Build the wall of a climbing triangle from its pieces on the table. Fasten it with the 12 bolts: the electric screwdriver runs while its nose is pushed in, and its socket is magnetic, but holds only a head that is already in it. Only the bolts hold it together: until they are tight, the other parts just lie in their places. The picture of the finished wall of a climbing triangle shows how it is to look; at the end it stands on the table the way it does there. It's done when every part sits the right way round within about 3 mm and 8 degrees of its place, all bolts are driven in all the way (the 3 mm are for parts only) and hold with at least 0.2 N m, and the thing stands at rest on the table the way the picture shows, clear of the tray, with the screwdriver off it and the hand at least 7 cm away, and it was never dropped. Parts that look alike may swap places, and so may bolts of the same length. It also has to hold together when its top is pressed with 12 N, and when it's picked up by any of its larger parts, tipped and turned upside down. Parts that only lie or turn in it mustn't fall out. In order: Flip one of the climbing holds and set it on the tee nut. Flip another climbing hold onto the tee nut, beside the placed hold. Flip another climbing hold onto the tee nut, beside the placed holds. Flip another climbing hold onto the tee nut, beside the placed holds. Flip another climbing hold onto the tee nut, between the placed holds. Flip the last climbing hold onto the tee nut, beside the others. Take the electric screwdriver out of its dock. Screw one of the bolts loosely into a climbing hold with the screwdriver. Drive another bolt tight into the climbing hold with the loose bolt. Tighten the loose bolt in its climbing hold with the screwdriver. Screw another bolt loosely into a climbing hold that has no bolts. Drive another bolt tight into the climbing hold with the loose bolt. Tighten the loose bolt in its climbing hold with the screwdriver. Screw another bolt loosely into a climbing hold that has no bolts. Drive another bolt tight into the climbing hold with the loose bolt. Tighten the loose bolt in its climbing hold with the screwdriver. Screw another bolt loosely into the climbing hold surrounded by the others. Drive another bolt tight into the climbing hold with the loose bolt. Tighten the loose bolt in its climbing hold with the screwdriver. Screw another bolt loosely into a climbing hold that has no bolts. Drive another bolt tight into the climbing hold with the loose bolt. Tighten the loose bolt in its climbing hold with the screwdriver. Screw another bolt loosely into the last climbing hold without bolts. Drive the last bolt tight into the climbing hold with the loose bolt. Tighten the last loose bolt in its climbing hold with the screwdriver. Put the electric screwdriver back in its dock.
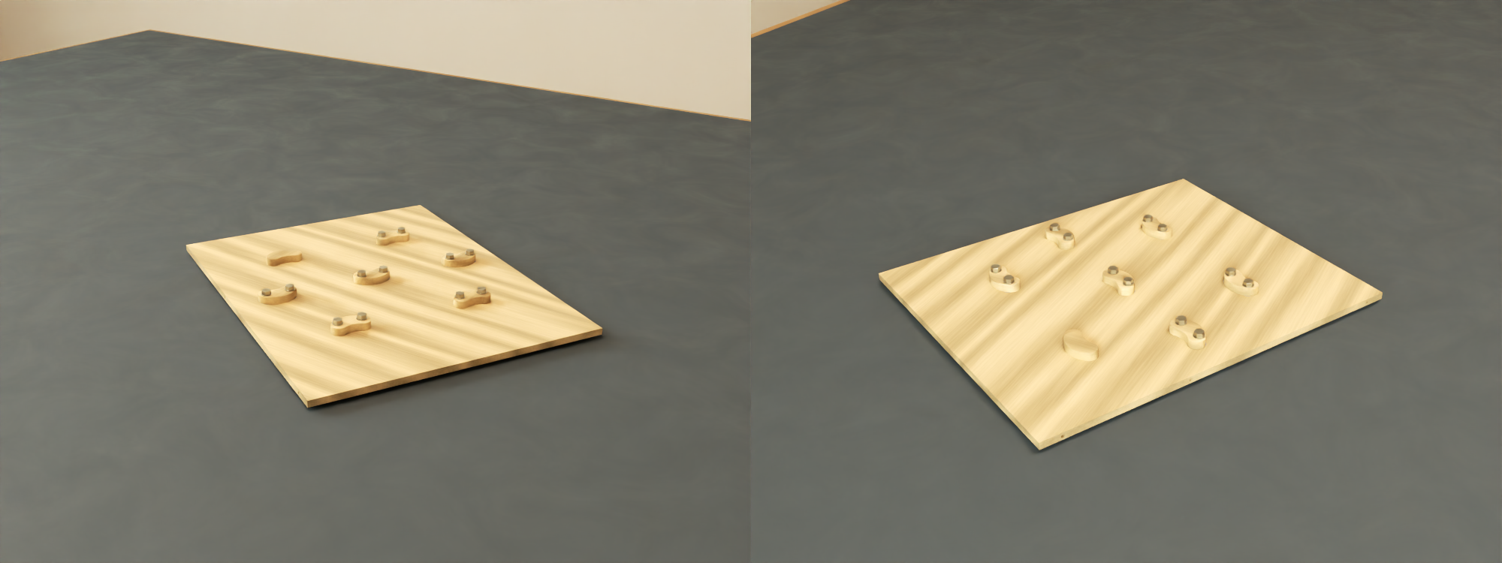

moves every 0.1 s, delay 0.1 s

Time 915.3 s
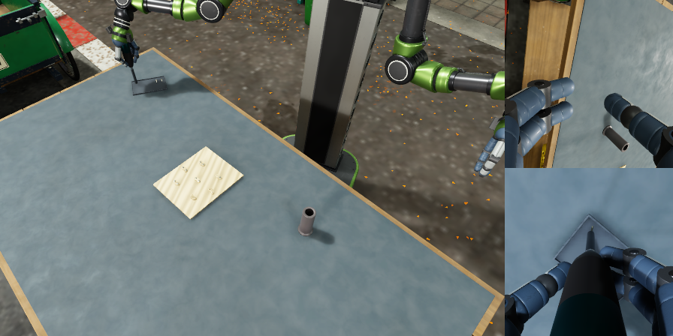C551 R370714568498600501543500590021t500479645i512517646m488518646e462651564 L651682394468584455449445434026t500522646i512479647m488479647e623668493

R499500508499448499500
R498499506499459499500
R496498504500473499500
R496497502
R497496501500494500500
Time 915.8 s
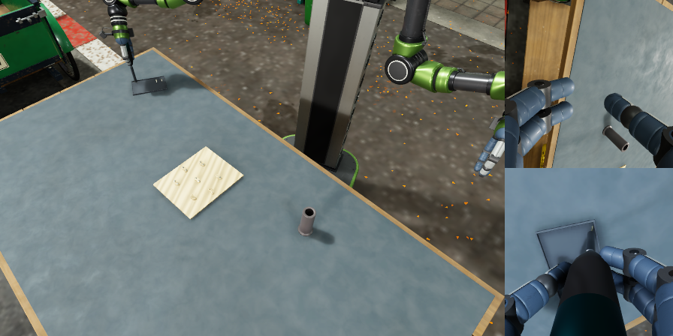C551 R369714570498600499481501598021t500479645i512517646m488518646e448637568 L651681394468584455449445434026t500522646i512479647m488479647e623668493

R498494501
R500492501
R502491502499501502500
R506492503498504504500
R512494505495508508500
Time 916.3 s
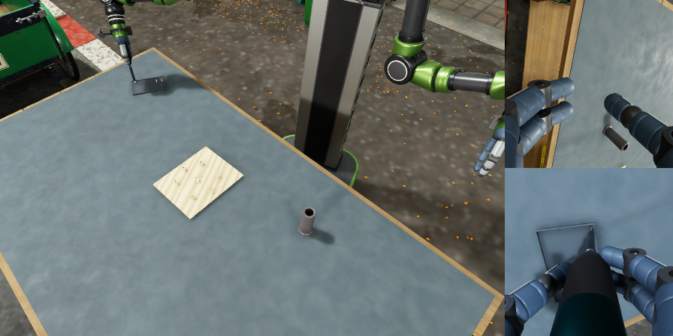C551 R368713570498600499476501597021t500479645i512517646m488518646e446635569 L651681394469584455449445434026t500522646i512479647m488479647e623668493

R518495508492513514500
R527497510487519520500
R535500510484524525500
R540504509481528529500
R542508505480530531500
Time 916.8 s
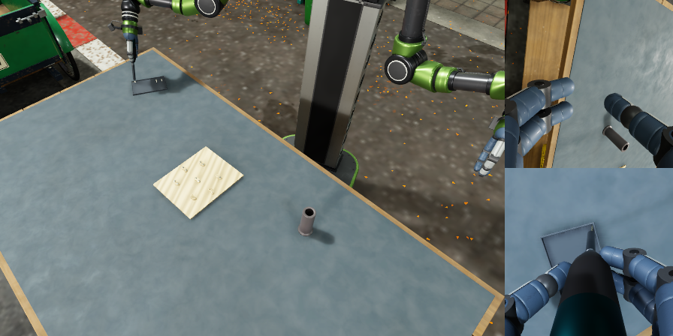C551 R374712573478597489494509599021t500479645i512517646m488518646e466653568 L651681394469584455449445434026t500522646i512479647m488479647e623668493

R541513501479532533500
R540518498479532533500
R538522495479532533500
R535526492480531532500
R531529491481529529500
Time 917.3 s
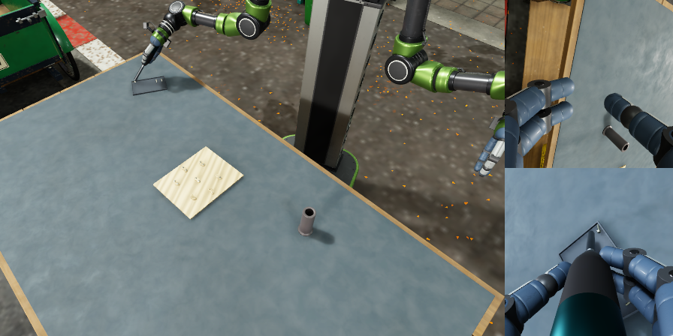C551 R388717573435574483522540589021t500479645i512517646m488518646e503668558 L651681394469584455449445434026t500522646i512479647m488479647e623668493

R526530490483527526500
R521527492487523520500
R515522493490518515500
R510514496494512510500
hold
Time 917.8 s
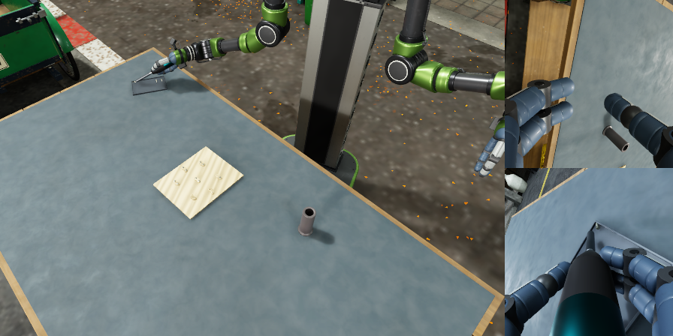C551 R397727569411545497531566568021t500479645i512517646m488518646e518669550 L651682394468584455449445434026t500522646i512479647m488479647e623668493

R503503500
Rm500480491
hold
hold
hold
hold
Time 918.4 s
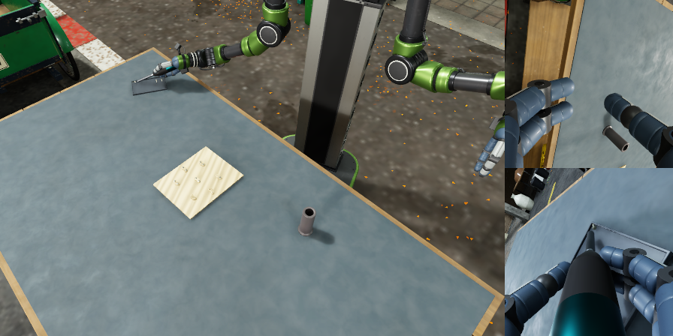C551 R398729569409541501531569565021t500479645i512517646m488518646e518669550 L651681394468584455449445434026t500522646i512479647m488479647e623668493

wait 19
R499500502
R498502504
R496504506
R495505506
R495504505
R496503503
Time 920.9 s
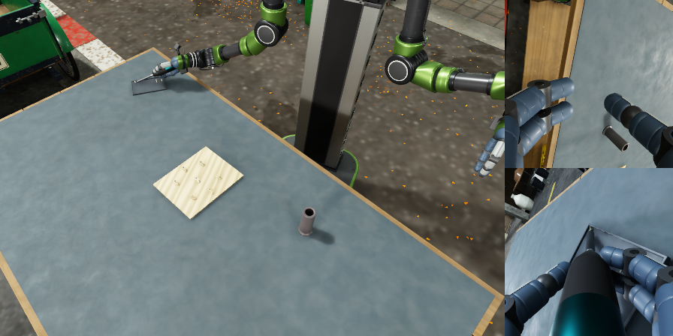C551 R397730570409541501531569565021t500479645i512517646m488518646e516669551 L651681394468584455449445434026t500522646i512479647m488479647e623668493

R496502501
R495501500
R495500501
R495500502500500499500
R497500503
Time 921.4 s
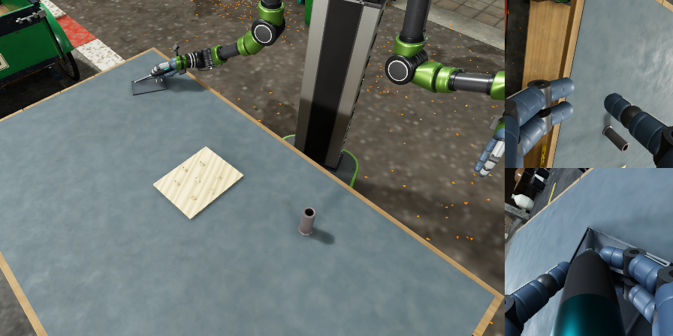C551 R395731570408540501531569565021t500479645i512517646m488518646e513669552 L651682394468584455449445434026t500522646i512479647m488479647e623668493

R497500503
R499499503507496499500
R499499503516492499500
R499499502528486499500
R499499501538482500500
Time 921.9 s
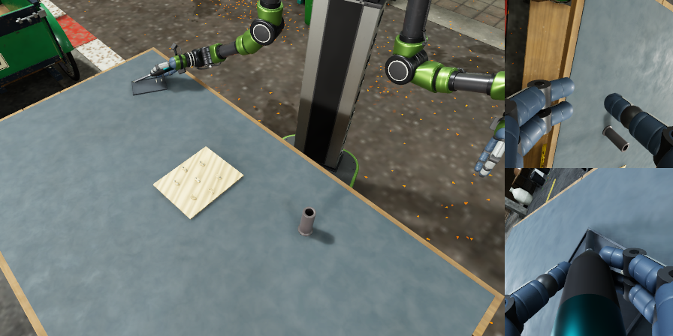C551 R394731571409541500528563572021t500479645i512517646m488518646e512669553 L651682394468584455449445434026t500522646i512479647m488479647e623668493

R499499501544479500500
R499499501547478500500
R500499501548478500500
R500500501548478500500
R501500501548477500500
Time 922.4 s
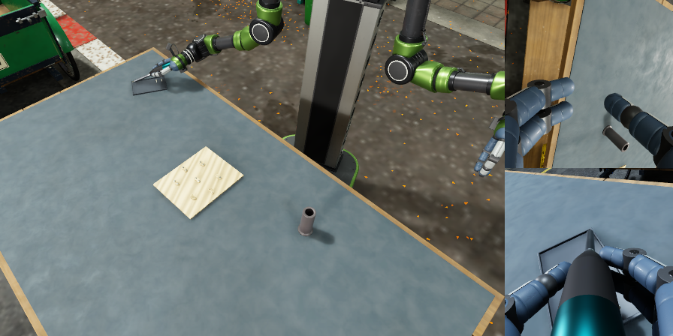C551 R394731571409541499504511599021t500479645i512517646m488518646e512669553 L651681394468584455449445434026t500522646i512479647m488479647e623668493

R501500501548477500500
R501499501548477500500
R501499501548478500500
R501499501542481500500
R502499500533484500500i500484494
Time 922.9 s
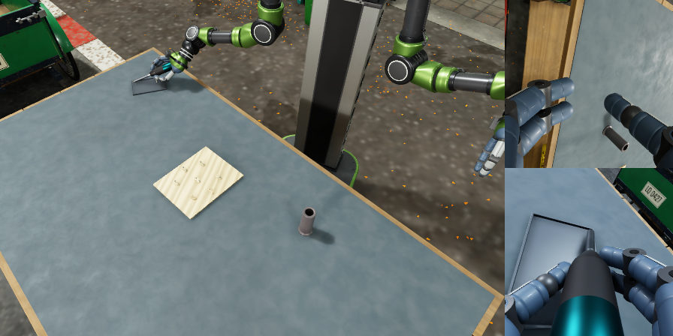C551 R394731570409542498475449583021t500479645i512517646m488518646e513669552 L651681394468584455449445434026t500522646i512479647m488479647e623668493

R503499500518492500500
R503499501502499500500
R502499501484508499500
R501499501469515499500
R499499501462518499500
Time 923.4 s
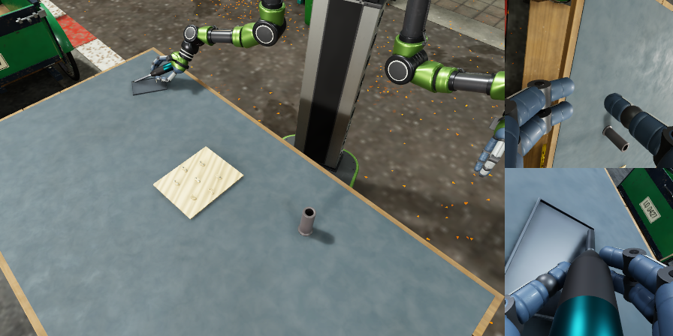C551 R395731570409542499471440574021t500479645i512517646m488518646e514669551 L651681394468584455449445434026t500522646i512479647m488479647e623668493

R499499501461518499500
R499499501462517499500
R499499501464517499500
R499499501462518499500
R499499501459520499500
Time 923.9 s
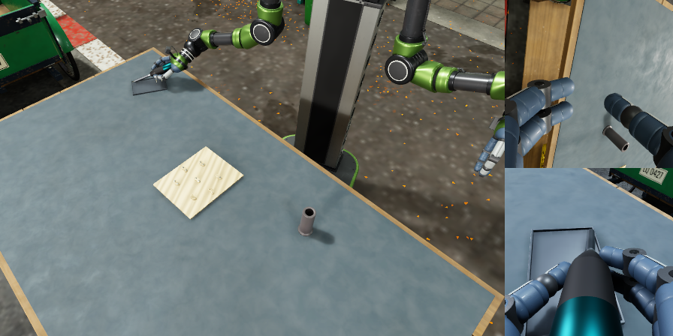C551 R394731570409542499492485599021t500479645i512517646m488518646e512669552 L651681394468584455449445434026t500522646i512479647m488479647e623668493

R500499501455521500500
R500499501453522500500
R501499502452522499500
R501499502453522499500
R502498502460519499500
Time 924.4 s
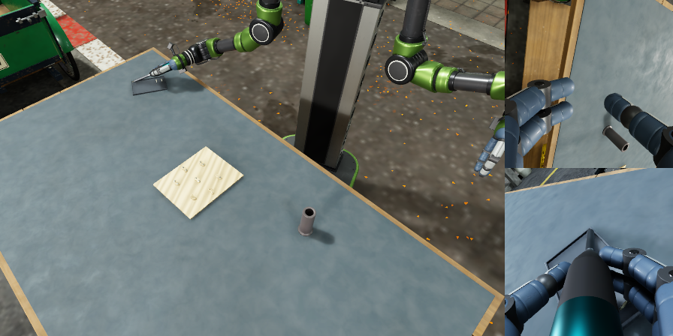C551 R394731571409541499519544588021t500479645i512517646m488518646e512669553 L651681394468584455449445434026t500522646i512479647m488479647e623668493

R502498501471515499500
R503496501482509499500
R504494500491505500500
R504491500
R503489500500500499500
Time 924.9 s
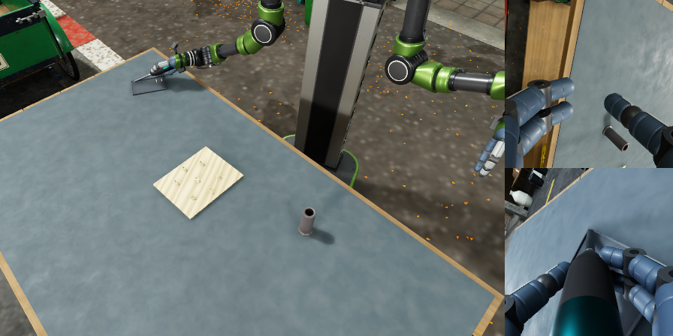C551 R395730571409542500532569565021t500479645i512517646m488518646e513669552 L651681394468584455449445434026t500522646i512479647m488479647e623668493

R501484500502498496500
R499480499504495492500
R495475497506491486500
R491471495508488481500
R486468494510485476500
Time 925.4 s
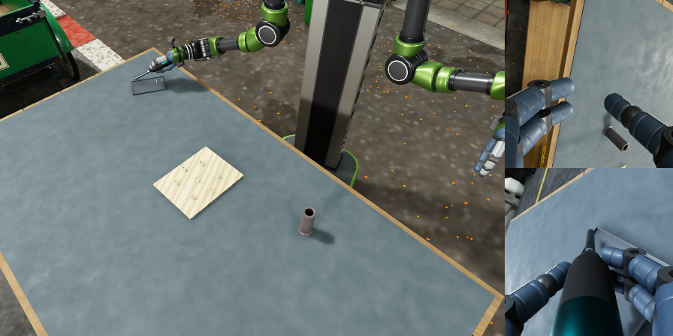C551 R394723570413550496534564569021t500479645i512517646m488518646e517669550 L651681394468584455449445434026t500522646i512479647m488479647e623668493

R482467492511483472500
R477467490513481468500
R472468487515479465500
R468470483516478463500
R464472479517477461500
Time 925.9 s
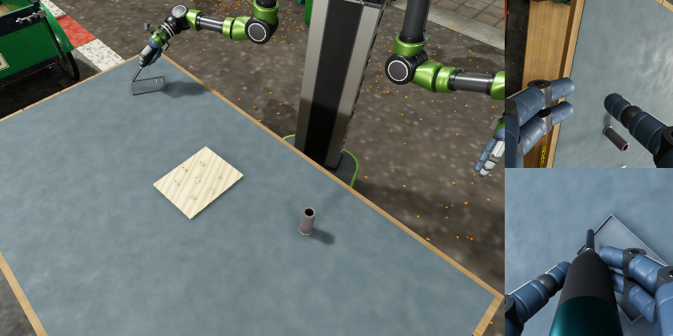C551 R386712565441580488533538586021t500479645i512517646m488518646e507669554 L651681394468584455449445434026t500522646i512479647m488479647e623668493

R464475476516478461500
R465478473516479463500
R471482475513482469500
R478486479510485476500
R487491486507490484500
